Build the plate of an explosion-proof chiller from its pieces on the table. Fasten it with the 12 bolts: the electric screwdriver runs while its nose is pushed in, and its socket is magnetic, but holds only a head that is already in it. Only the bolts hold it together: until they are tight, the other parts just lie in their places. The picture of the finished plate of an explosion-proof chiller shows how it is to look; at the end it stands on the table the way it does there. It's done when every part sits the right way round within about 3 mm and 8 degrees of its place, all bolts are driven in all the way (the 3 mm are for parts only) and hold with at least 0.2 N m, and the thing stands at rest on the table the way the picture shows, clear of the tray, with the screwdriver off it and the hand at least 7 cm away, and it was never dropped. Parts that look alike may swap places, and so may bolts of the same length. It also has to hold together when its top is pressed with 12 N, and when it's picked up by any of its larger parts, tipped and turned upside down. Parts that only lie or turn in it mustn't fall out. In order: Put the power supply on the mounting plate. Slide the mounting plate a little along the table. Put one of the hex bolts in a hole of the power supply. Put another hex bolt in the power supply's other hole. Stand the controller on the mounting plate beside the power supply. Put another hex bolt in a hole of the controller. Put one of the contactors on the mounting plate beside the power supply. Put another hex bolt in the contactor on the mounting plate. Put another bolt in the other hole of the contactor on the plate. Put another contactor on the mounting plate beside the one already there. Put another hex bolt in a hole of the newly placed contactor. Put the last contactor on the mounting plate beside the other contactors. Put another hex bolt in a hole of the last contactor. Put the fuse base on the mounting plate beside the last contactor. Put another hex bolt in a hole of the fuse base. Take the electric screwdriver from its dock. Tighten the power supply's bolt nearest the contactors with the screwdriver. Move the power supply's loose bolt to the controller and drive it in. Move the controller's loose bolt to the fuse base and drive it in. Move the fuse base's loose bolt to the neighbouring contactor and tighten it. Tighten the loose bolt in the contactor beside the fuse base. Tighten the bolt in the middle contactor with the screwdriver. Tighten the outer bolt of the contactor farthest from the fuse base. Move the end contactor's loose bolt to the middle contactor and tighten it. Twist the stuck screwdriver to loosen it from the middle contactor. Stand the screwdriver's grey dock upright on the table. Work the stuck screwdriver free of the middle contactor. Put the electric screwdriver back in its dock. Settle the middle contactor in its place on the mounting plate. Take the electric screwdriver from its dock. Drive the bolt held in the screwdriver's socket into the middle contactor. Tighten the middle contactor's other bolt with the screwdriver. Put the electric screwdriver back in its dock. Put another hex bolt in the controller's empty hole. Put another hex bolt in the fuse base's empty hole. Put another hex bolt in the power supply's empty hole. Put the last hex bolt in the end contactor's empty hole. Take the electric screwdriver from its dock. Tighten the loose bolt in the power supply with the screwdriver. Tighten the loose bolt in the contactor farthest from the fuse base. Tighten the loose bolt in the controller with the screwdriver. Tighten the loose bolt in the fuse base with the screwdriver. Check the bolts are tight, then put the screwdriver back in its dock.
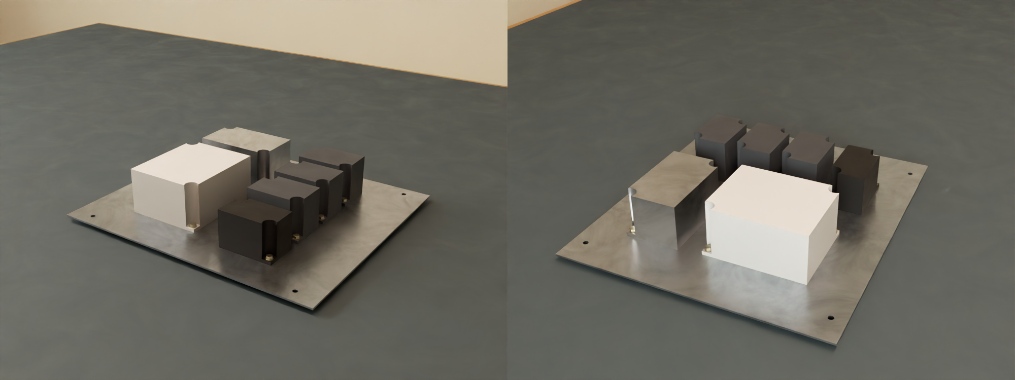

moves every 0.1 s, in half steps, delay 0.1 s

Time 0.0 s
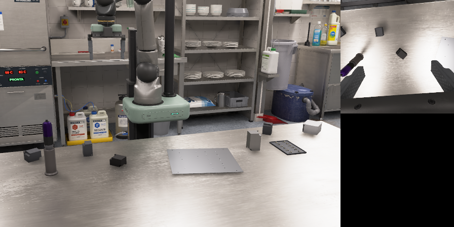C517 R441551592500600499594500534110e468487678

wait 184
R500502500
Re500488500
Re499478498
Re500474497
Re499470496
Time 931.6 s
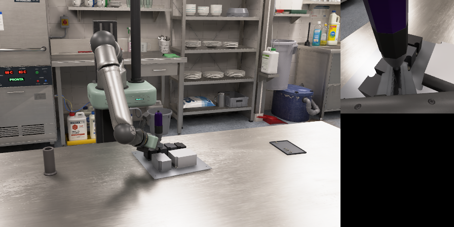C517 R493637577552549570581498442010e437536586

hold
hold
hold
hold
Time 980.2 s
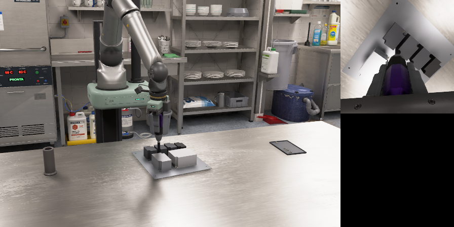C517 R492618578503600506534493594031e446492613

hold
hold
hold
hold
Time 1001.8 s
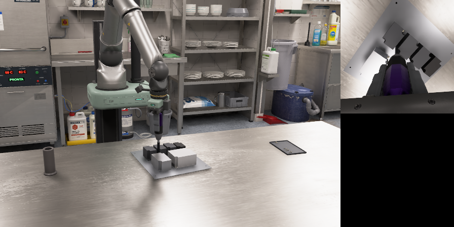C517 R492618578503600504534496594031e448490615

R508498509
R508496509
R508492509
R506488508
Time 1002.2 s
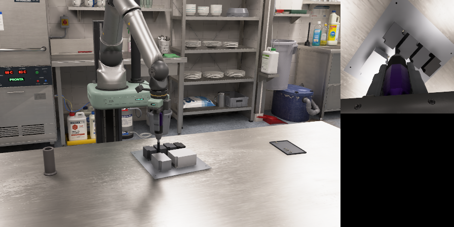C517 R492617578502600503534496594031e448490615

R506484508
R505480506
R505478506
R506480500
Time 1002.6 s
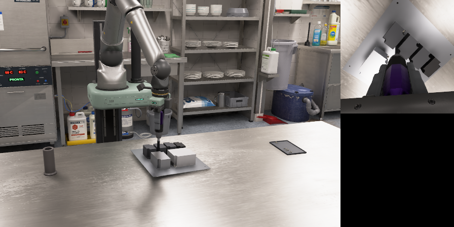C517 R492616580499600502534498594031e449489617

hold
hold
R502484499
hold
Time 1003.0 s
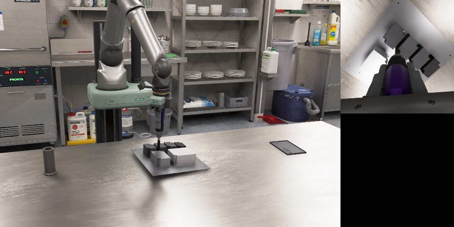C517 R493616580499600502533499594031e450488618

hold
R500486500496500495500
hold
hold
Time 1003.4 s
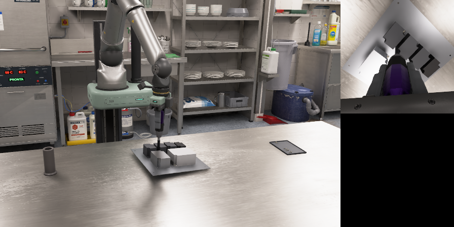C517 R492616579499600501533499594031e450488618

hold
hold
hold
hold
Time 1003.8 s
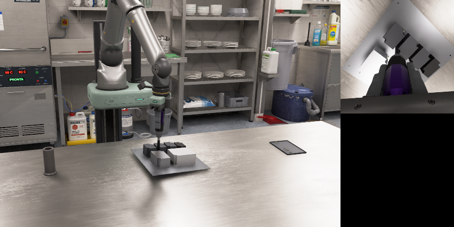C517 R492616579499600501533499594031e450488618

hold
hold
hold
hold
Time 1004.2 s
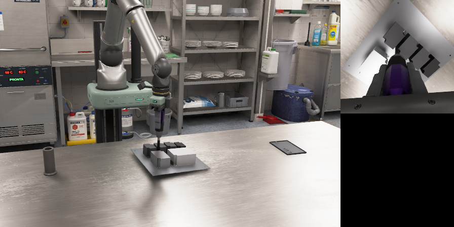C517 R492616579499600501533499594031e450488618

hold
hold
hold
hold
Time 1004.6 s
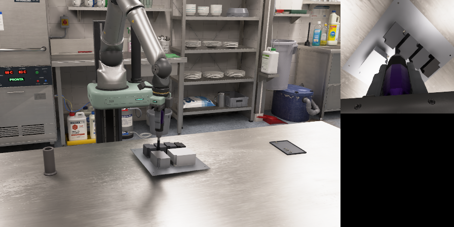C517 R492616579499600501533500594031e450488618

hold
hold
R502484499
R502482499
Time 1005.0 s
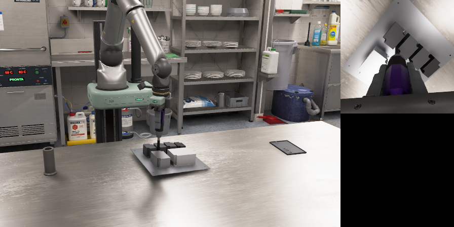C517 R492616579499600501533499594031e450488618

R502480499
R502480499
R502480499
R502482499
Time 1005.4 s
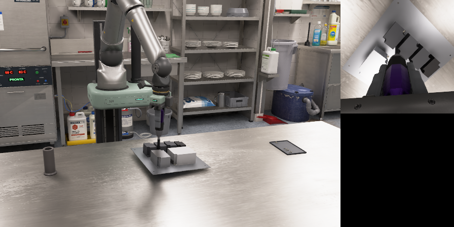C517 R493614579499600501533499594031e450488618

hold
R500484500
hold
hold
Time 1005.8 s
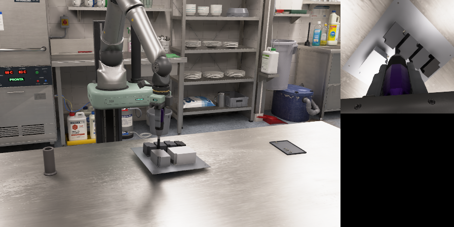C517 R493614579499600501533499594031e449488618

hold
hold
hold
hold
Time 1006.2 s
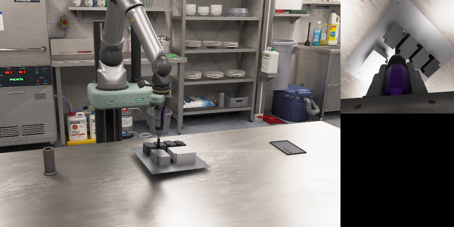C517 R492614579499600501533499594031e449487618

hold
hold
hold
hold
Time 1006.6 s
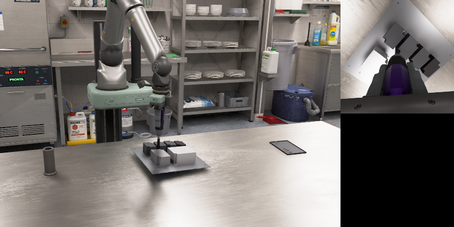C517 R492614579499600501533500594031e449487619

hold
hold
hold
hold
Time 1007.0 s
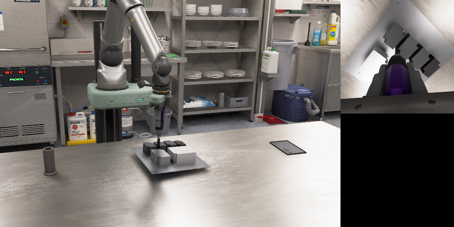C517 R493614579499600501533499594031e449488618

hold
hold
hold
hold
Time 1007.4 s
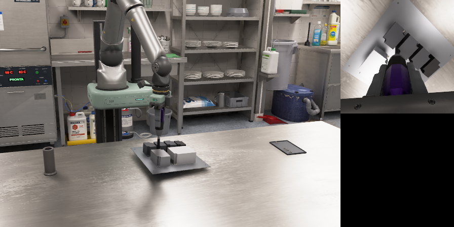C517 R492614579499600501533499594031e449487618

hold
hold
hold
hold
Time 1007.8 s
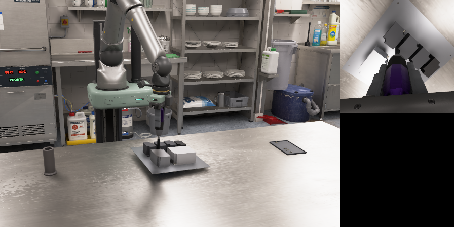C517 R492614579499600501533500594031e449487619

hold
hold
hold
hold
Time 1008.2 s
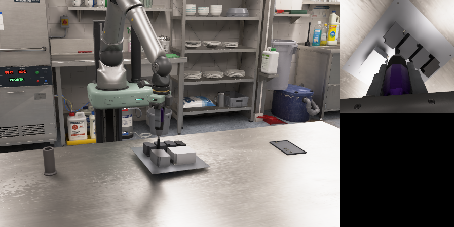C517 R492614579499600501533500594031e449487619

hold
hold
hold
hold
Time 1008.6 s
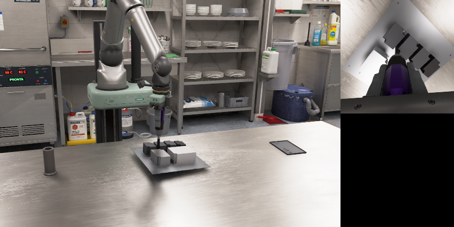C517 R492614579499600501533500594031e449487619

hold
hold
hold
hold
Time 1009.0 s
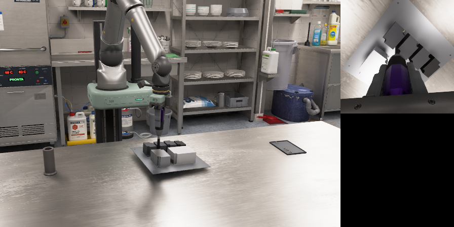C517 R492614579499600501533499594031e449487618

hold
hold
hold
hold
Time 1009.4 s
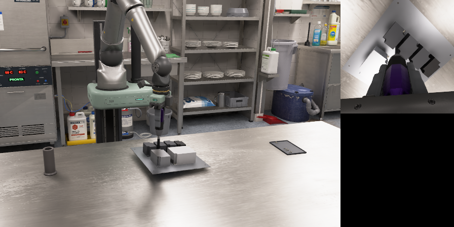C517 R493614579499600501533499594031e449488618

hold
hold
hold
hold
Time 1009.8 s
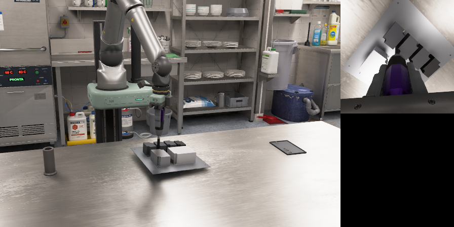C517 R492614579499600501533500594031e449487619

hold
hold
hold
hold
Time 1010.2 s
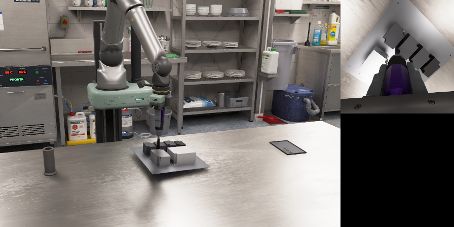C517 R492614579499600501533500594031e449487618

hold
hold
hold
hold
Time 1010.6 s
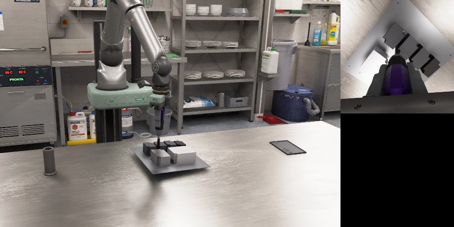C517 R492614579499600501533499594031e449487619

R503488500
hold
R500488500
R498488501
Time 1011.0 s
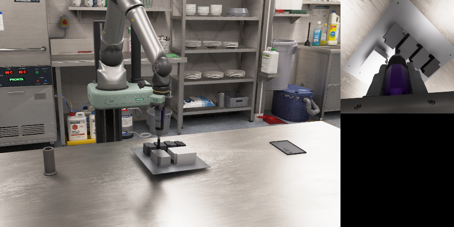C517 R493614579499600501533499594031e450488618

R497490500
R499492498
R502492499
R500492500
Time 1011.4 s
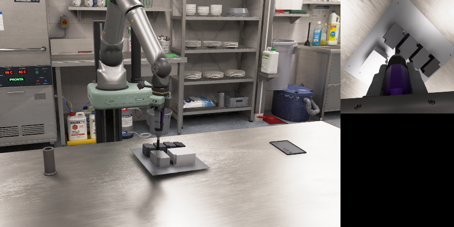C517 R492615579499600501533499594031e450488618

R500492500
R497492500
R499494498
R499494498
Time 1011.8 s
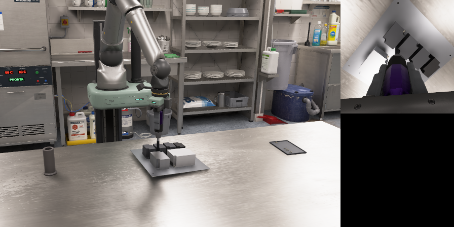C517 R492616579500600502533498594031e449489617

R499496498
R498496501
R500498500
R500498500
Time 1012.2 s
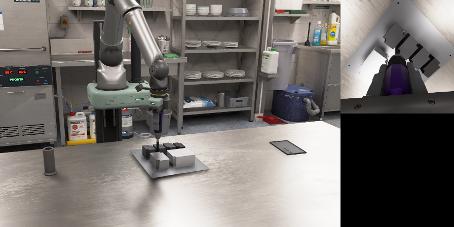C517 R491617578501600503533497594031e448489616

R500500500
R500502500
hold
hold
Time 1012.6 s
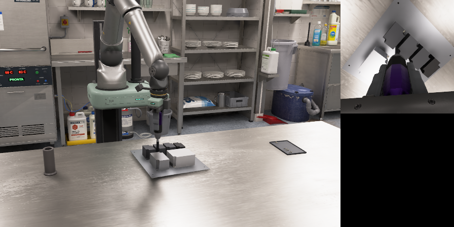C517 R491617578501600503533497594031e448489616

hold
hold
hold
hold
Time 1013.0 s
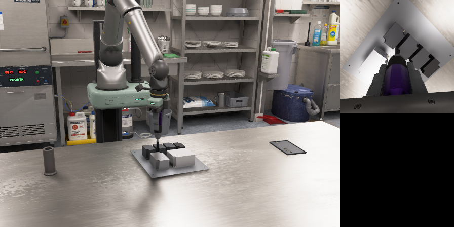C517 R491617578501600503533497594031e448489616

hold
hold
hold
hold
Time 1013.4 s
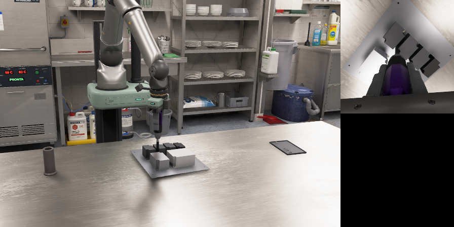C517 R491617578501600503533497594031e448489616

hold
hold
hold
hold
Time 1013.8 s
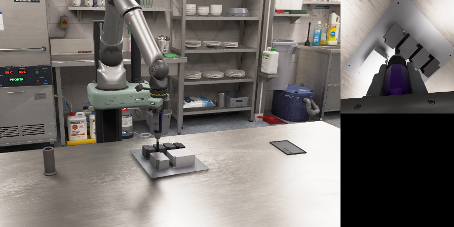C517 R491617578501600503533497594031e448489616

hold
hold
hold
hold
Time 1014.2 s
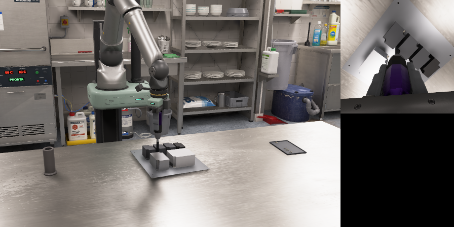C517 R491617578501600503533497594031e448489616

hold
hold
hold
hold
